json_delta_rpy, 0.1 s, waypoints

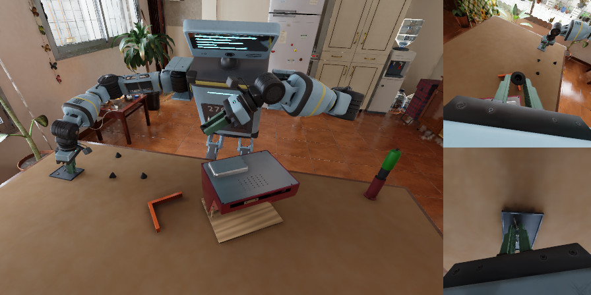R 493 -629 18, 6 -20 -98, 96 28 0, 8. L 547 11 343, 26 -78 -57, -95 -31 -1, 28. Base. Camera 1099 147 649, -82 -14 -55, -19 98 3

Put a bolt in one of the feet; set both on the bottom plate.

{"right": {"position": {"x": 0.2, "y": 0.4, "z": 5.5}, "rotation": {"roll": 0.0, "pitch": 0.0, "yaw": -0.5}, "grip": 0.00}, "left": {"position": {"x": -0.3, "y": 0.6, "z": -0.2}, "rotation": {"roll": 0.0, "pitch": 0.2, "yaw": 0.0}, "grip": 0.00}}
